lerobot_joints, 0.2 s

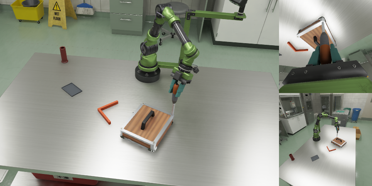R joints -39 18 -8 93 -43 74 59, 424 165 219, 31 -26 -91, 64 77 0, 33. Camera 1494 81 1092, -76 -7 -64, -11 99 3
{"j1.pos": -38.6, "j2.pos": 17.7, "j3.pos": -8.3, "j4.pos": 93.3, "j5.pos": -43.4, "j6.pos": 74.2, "j7.pos": 59.2, "grip.pos": 35}

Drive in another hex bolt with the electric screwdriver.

{"j1.pos": -38.5, "j2.pos": 17.8, "j3.pos": -8.2, "j4.pos": 93.9, "j5.pos": -43.0, "j6.pos": 73.2, "j7.pos": 59.8, "grip.pos": 25}
